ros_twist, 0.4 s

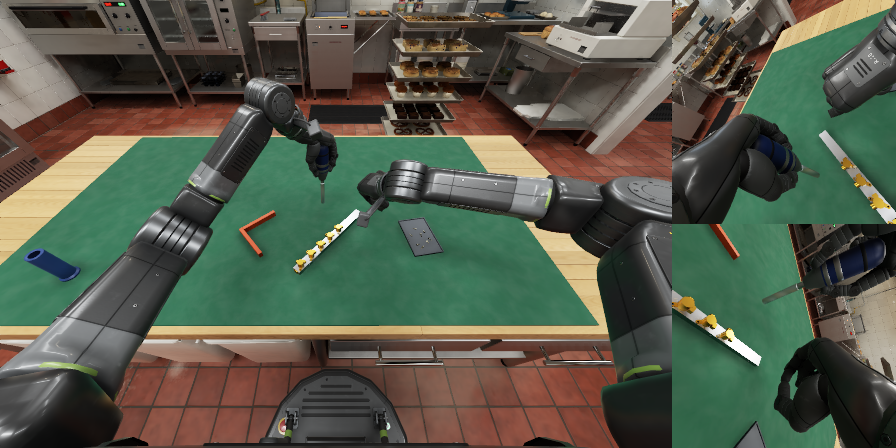R 561 -111 147, 28 -29 -92, 78 63 3, 0, tips 18 40 105, 19 54 107, 6 45 66, -10 42 58, -22 41 53. L 610 37 232, 0 0 -100, -71 71 0, 26, tips 14 -27 124, 23 -67 125, 6 -68 125, -10 -43 56, -21 -42 51. Base. Head 0 46. Camera 105 -1 594, 65 0 -76, 0 -100 0

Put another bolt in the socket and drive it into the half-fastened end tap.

right_twist: {linear: {x: 0.015, y: 0.080, z: 0.012}, angular: {x: -0.60, y: -0.58, z: 0.11}}
right_gripper: {position: 0.001}
right_thumb: {thumb_x: 0.000, thumb_y: 0.000, thumb_z: 0.000}
right_index: {index_x: 0.000, index_y: 0.000, index_z: 0.000}
right_middle: {middle_x: 0.000, middle_y: 0.000, middle_z: 0.000}
right_ring: {ring_x: 0.000, ring_y: 0.000, ring_z: 0.000}
right_little: {little_x: 0.000, little_y: 0.000, little_z: 0.000}
left_twist: {linear: {x: 0.011, y: -0.034, z: 0.049}, angular: {x: 0.00, y: 0.00, z: 0.00}}
left_gripper: {position: 0.011}
left_thumb: {thumb_x: 0.000, thumb_y: 0.000, thumb_z: 0.000}
left_index: {index_x: 0.000, index_y: 0.000, index_z: 0.000}
left_middle: {middle_x: 0.000, middle_y: 0.000, middle_z: 0.000}
left_ring: {ring_x: 0.000, ring_y: 0.000, ring_z: 0.000}
left_little: {little_x: 0.000, little_y: 0.000, little_z: 0.000}
cmd_vel: {linear: {x: 0.000, y: 0.000}, angular: {z: 0.000}}
head: {pan: 0.00, tilt: 0.00}
